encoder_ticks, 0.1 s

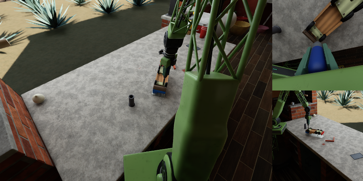R joints 10 23 128 -2 30 -47, 625 -107 197, -2 -1 -100, 61 -79 -1, 33. Torso joints 580. Base. Head -8 48. Camera 18 184 740, 66 -9 -74, -14 -99 0
2167,2311,3500,2031,2391,1518,33,580,0,0,2048,1958,2594

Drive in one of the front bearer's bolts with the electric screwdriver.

2167,2314,3502,2031,2385,1518,0,580,0,0,2048,1959,2595
